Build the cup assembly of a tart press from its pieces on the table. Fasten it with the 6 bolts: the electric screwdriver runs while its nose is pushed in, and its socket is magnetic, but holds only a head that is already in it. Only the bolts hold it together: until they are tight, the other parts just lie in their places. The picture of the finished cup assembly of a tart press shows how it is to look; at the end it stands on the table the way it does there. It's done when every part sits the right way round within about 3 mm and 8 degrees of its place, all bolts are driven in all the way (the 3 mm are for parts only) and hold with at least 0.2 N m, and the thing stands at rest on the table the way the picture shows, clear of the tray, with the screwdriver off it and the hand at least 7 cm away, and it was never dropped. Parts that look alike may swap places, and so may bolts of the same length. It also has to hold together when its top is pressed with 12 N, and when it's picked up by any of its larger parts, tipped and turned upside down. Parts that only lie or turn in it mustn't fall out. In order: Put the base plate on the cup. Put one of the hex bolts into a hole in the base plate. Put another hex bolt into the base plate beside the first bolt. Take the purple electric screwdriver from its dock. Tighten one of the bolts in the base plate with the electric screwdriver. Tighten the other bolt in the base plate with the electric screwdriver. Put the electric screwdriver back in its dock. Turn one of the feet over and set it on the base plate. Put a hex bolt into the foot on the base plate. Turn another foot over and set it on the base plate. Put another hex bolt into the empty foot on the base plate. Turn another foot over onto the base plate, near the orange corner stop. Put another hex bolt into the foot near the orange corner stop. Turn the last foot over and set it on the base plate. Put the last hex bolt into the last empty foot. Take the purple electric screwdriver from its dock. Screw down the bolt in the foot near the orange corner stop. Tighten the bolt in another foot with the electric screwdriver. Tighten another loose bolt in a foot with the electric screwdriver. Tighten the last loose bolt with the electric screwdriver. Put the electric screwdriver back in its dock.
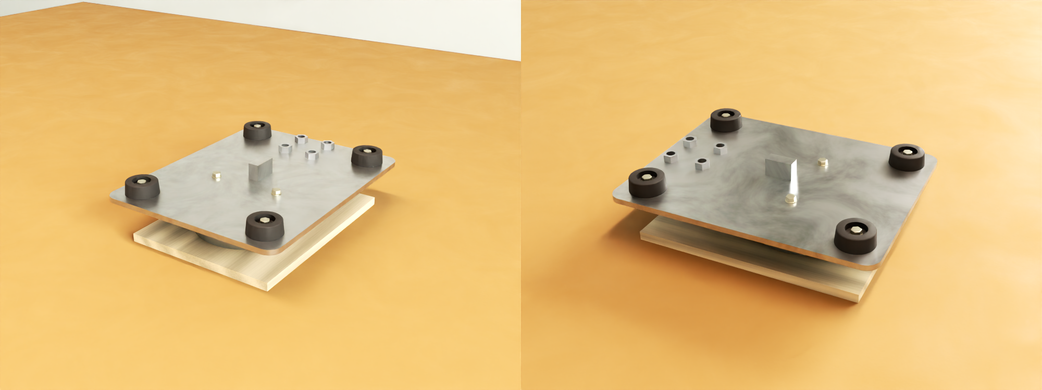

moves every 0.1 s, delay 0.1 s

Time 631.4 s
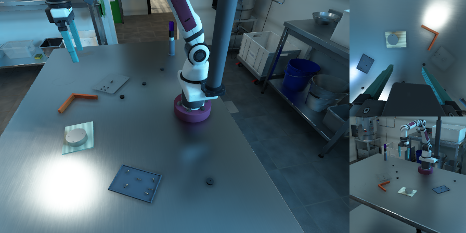C543 R418574403500600499481500598080

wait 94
R500501501
R500504504500498500500
R499508509500496500460
R499515517500493500460
R498521524500491500460
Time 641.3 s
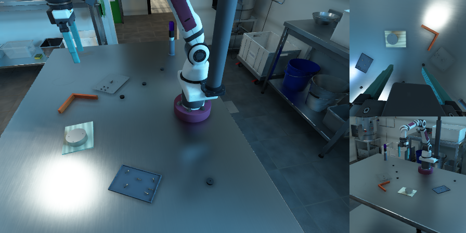C543 R417576404500600499479501598080

R497528532500488500460
R496532537501485500466
R497534539501484500500
R498534539501484501500
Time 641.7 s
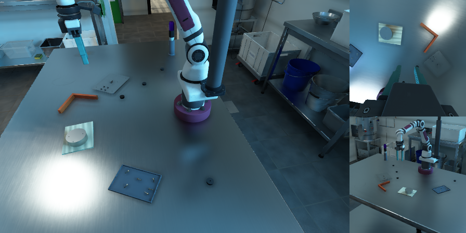C543 R416587416500600499463501593029

R498535540501485501500
R497534540501484500500
R496534540501484500500
R496535540501484501500
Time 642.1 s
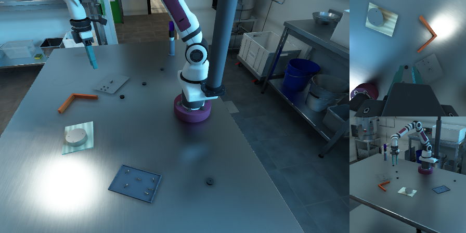C543 R415601433501600499443501582024

R496535539501484501500
R496536539501484501500
R496535539501485501500
R496534539501484501500
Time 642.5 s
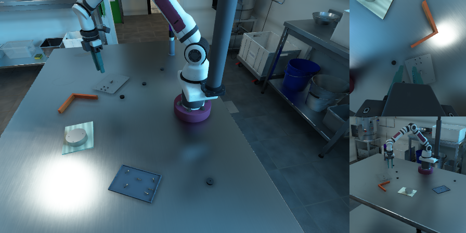C543 R413616449501600499425501567024

R496534539501484500500
R495534539501485500500
R495531535501486501500
R496526530501488501500
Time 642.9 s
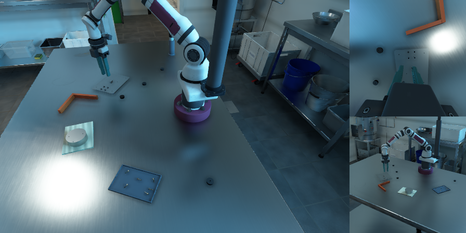C543 R412630465502600499413502549024

R497518522501492501500
R499511514501495501500
R500505507501497501500
hold
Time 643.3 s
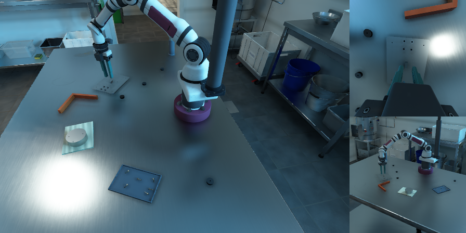C543 R411638474501600499407502537024

hold
hold
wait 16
R500501500
R501503499
